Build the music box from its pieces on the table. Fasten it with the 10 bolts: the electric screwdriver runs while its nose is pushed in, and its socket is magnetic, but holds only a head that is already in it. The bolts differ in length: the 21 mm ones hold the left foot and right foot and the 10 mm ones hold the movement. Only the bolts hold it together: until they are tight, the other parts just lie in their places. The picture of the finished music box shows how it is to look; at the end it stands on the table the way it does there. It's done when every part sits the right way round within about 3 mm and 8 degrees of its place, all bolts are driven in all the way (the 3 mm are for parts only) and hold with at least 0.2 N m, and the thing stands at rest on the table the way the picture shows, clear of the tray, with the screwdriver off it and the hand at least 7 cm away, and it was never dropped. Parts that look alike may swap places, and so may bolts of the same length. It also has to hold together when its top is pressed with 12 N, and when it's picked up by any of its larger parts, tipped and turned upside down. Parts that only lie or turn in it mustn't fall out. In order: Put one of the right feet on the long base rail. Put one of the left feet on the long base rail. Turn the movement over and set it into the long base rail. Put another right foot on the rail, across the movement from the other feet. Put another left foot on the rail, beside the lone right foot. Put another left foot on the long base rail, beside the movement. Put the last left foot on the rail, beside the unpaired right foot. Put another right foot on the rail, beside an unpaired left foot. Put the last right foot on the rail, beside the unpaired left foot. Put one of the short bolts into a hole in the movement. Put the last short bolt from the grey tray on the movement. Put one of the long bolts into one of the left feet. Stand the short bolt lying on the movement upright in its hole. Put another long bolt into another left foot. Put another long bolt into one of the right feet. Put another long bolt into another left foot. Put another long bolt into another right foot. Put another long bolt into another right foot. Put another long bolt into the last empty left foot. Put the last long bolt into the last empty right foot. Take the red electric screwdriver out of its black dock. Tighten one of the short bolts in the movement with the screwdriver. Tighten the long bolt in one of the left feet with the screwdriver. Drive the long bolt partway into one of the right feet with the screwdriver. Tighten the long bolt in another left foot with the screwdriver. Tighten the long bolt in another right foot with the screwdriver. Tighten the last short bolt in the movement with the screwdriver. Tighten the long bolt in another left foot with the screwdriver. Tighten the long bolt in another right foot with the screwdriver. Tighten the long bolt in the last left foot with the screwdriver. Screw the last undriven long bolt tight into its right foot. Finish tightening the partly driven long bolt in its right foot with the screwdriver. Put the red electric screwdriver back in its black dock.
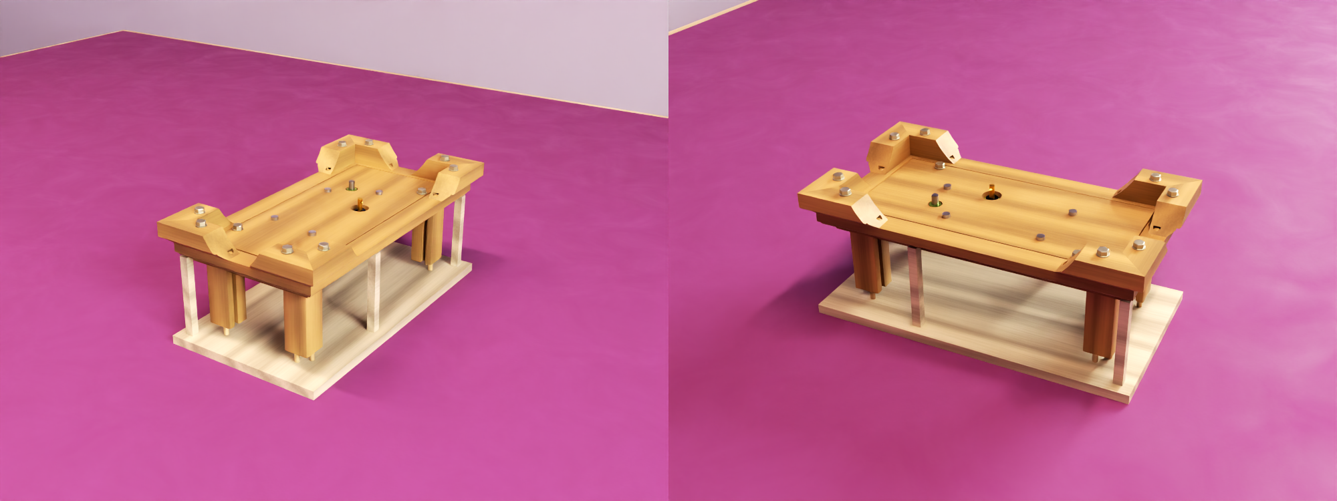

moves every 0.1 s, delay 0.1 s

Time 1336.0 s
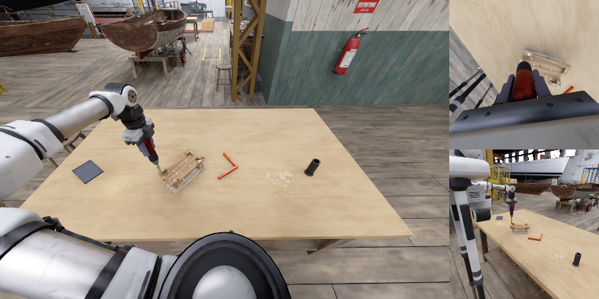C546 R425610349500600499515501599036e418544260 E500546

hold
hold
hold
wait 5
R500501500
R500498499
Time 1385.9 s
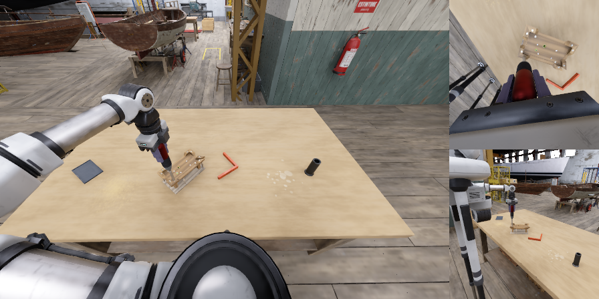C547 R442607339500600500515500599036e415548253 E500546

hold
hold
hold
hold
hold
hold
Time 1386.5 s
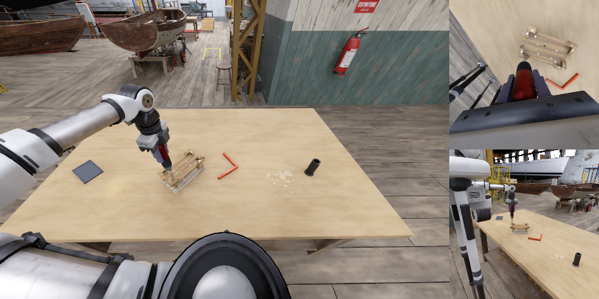C547 R442607339500600500515500599036e416544252 E500546

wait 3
R500501500
R500502500
R500503500
hold
hold
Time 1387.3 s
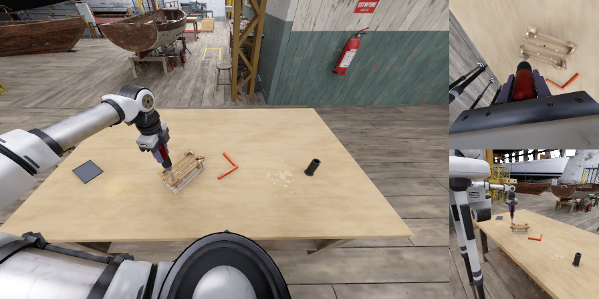C546 R442607339500600500515500599036e416544252 E500546

hold
R500503500
hold
hold
hold
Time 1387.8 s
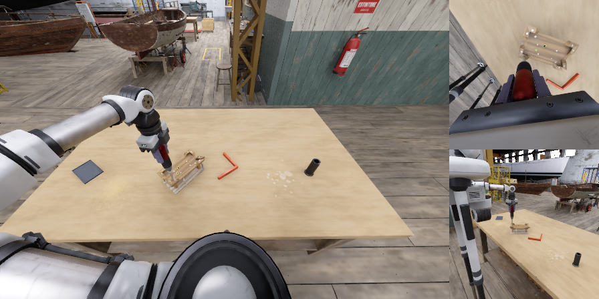C546 R442608339500600500515500599036e416545252 E500546

hold
hold
R500503500
hold
hold
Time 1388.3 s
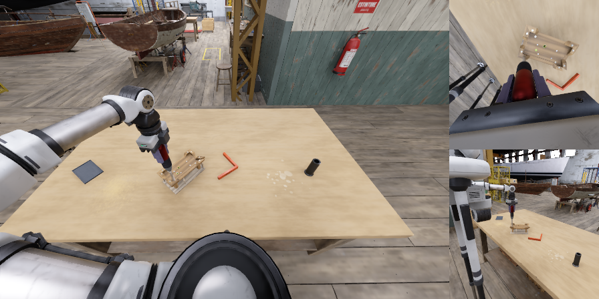C546 R442608339500600500515500599036e416545252 E500546

hold
hold
hold
hold
hold
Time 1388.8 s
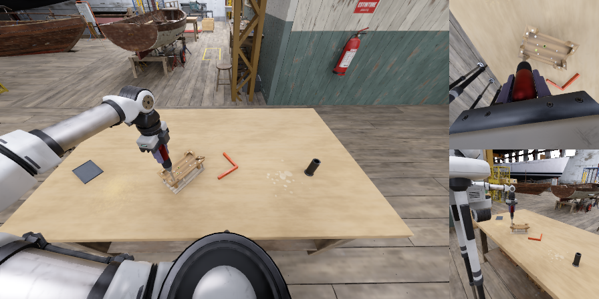C546 R442608339500600500515500599036e416545252 E500546

hold
hold
Re502495500
hold
hold
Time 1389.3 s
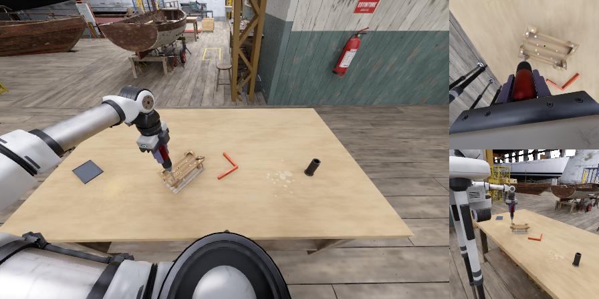C546 R442608339500600500515500599036e416544252 E500546

hold
hold
hold
hold
hold
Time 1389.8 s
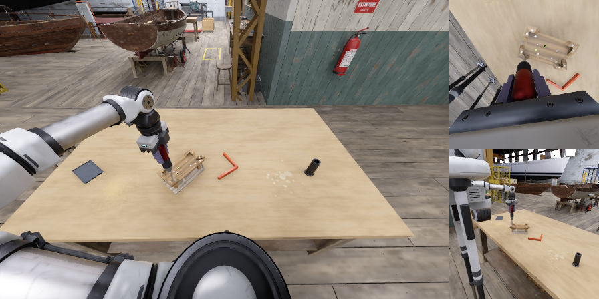C546 R442608339500600500515500599036e417543252 E500546

hold
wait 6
R500502500
R500503500
hold
R501503500
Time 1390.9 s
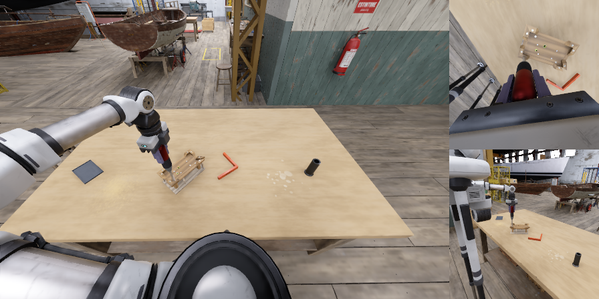C546 R442608339500600500515500599036e417543252 E500546

hold
R500503500
R500504500
hold
hold
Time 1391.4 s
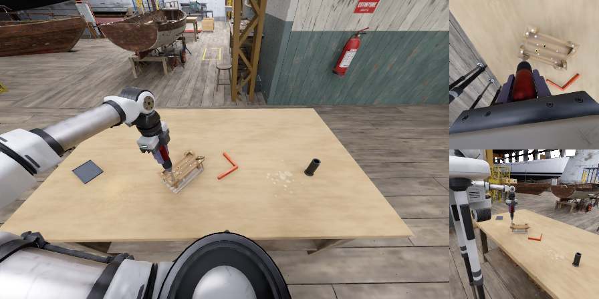C546 R442609339500600500515500599036e417544253 E500546

hold
hold
R500503500
R500504500
hold
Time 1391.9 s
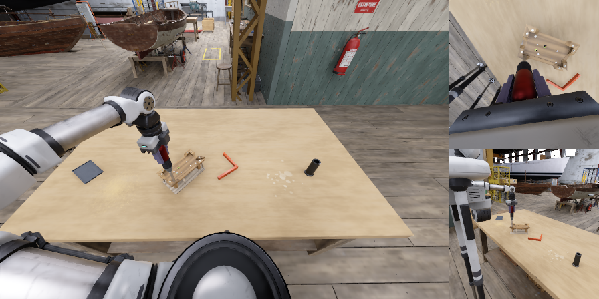C546 R442609339500600500515500599036e417544252 E500546

hold
hold
hold
hold
R500504500
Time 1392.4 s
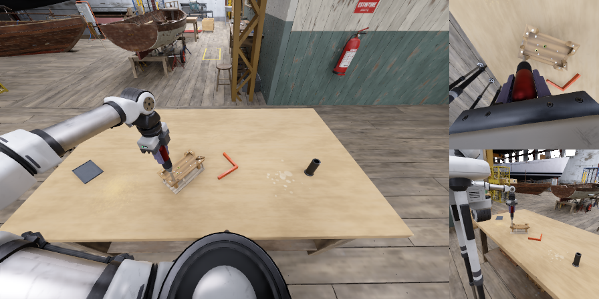C546 R442609339500600500515500599036e417544252 E500546

hold
hold
hold
hold
hold
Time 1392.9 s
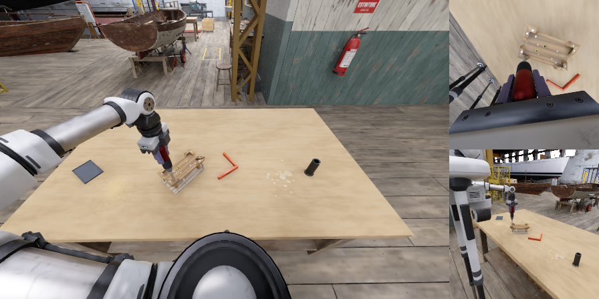C546 R442609339500600500515500599036e416544252 E500546

R500504500
hold
hold
hold
hold
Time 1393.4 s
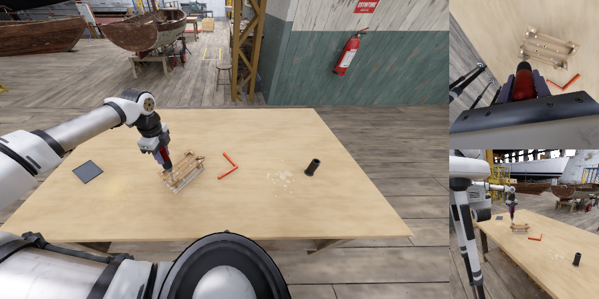C546 R442609339500600500515500599036e416544252 E500546

hold
hold
hold
hold
hold
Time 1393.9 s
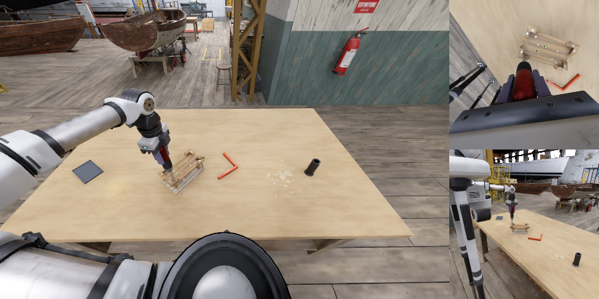C546 R442610339500600500515500599036e416544252 E500546

hold
hold
R500504500
hold
hold
hold
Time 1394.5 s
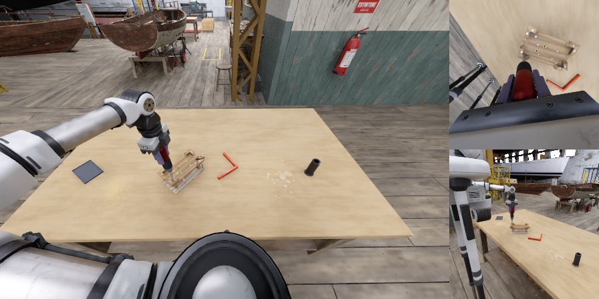C546 R442610339500600500515500599036e416544252 E500546

hold
hold
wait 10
R500502501
R500499501
R501498502499500501500
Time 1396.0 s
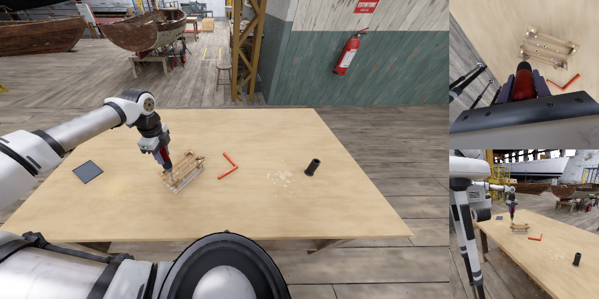C546 R442609339500600500515500599036e416544253 E500546

R503499506497500502500
R504500509494500503500
R505501512492500504500
R506502512492500504500
R506502512492500504500
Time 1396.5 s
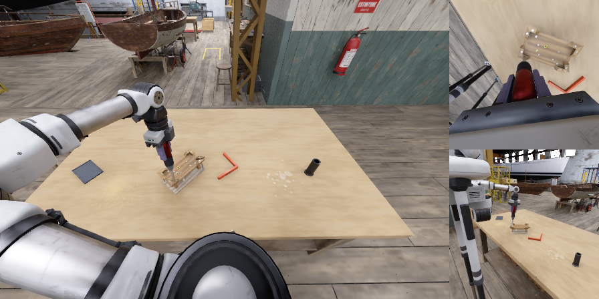C547 R444609343495599489515512598036e419542262 E500546

R505503512492500503500
R505503512492500503500
R506504511492500504500
R506504511492500504500
R505505511492500503500
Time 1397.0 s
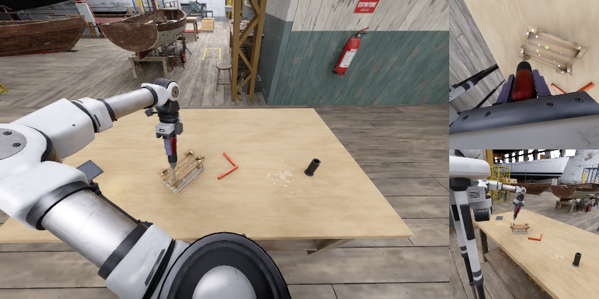C547 R447610349488596473513528595036e425541278 E500546

R505505511492500503500
R505504510493500503500
R504500507495500502500
R502496504497500501500
hold
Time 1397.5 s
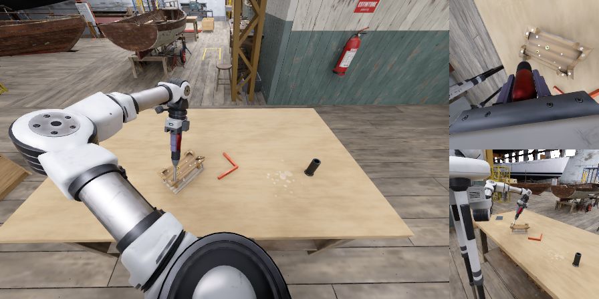C547 R449611354483591461511541591036e432544291 E500546

hold
hold
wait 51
R501497501
R505491506505500498500
R510484511510500496500
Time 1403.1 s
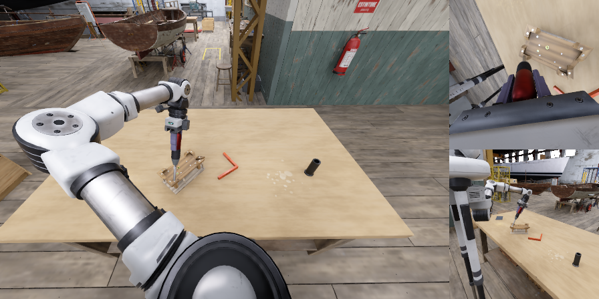C547 R449611354483590461511541590036e432544292 E500546

R515483516514500494500
R519486520515500493500
R521490523516500493500e491511495
R520494522516500493500
R517499519513500494500e492514497
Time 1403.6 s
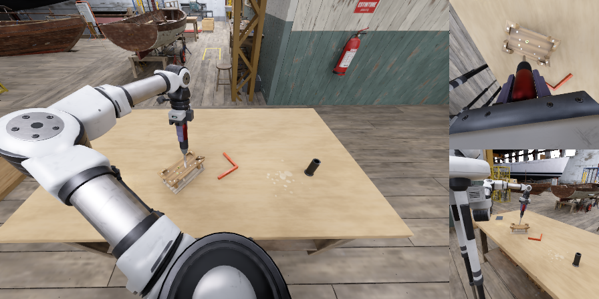C547 R459604365494599488515513598036e428545288 E500546

R514503516510500496500
R509503510506500498500
hold
hold
hold
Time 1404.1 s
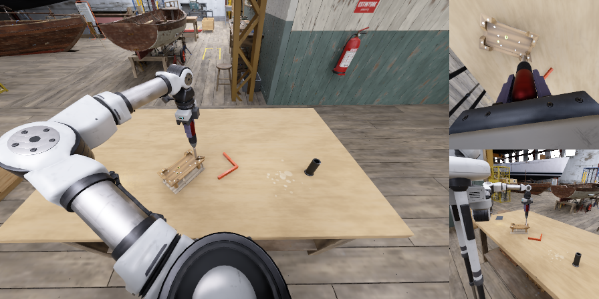C547 R464605370499600500515500599036e427547288 E500546

hold
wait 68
R500500500
R500505500
R500509500
R500509500
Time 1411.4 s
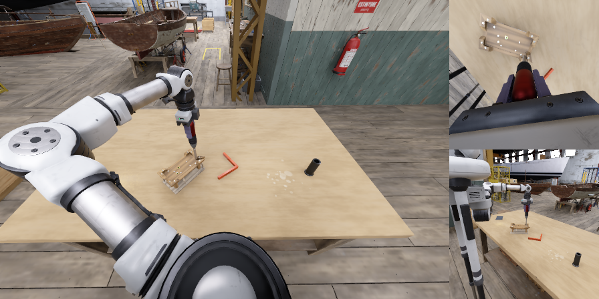C547 R464606370499600500515500599036e427548288 E500546

R500508500
R500506500
R500505500
R500504500
R500503500
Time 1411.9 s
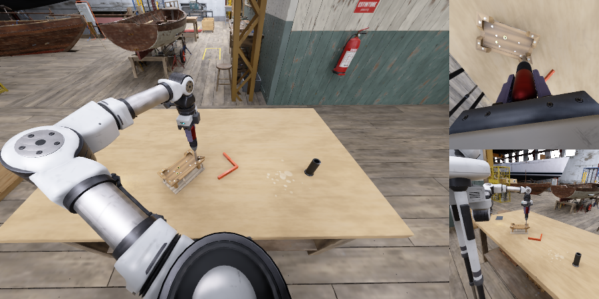C547 R464611370499600500515500599036e427550288 E500546

R499501501
R499499502
R499497502
R499496501
R499496501
